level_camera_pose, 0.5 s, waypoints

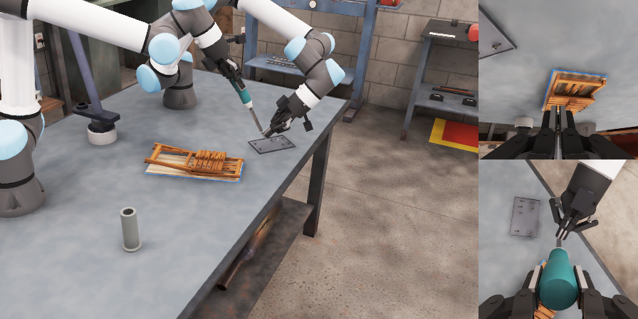R 7 477 1280, 52 85 10, 46 -18 -87, 34. L 120 648 1290, -66 75 -5, 8 0 -100, 2. Camera 772, 2 51 86, 100 -3 0
R502619570552585510546482413034 L530662572434575495508500400002

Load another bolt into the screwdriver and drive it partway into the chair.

R502619570552585510546482413000 L530660573433574495508500400000
